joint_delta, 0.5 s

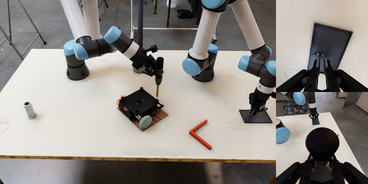R joints 27 5 117 160 52 -39, 429 91 287, 14 77 -63, 98 -18 0, 33. L joints -48 7 134 139 88 -125, 426 621 39, 1 -4 -100, 97 23 0, 11. Camera 1334 13 937, -76 -2 -65, -2 100 0

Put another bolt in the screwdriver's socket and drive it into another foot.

R500499500499500500490 L500514506520500498500
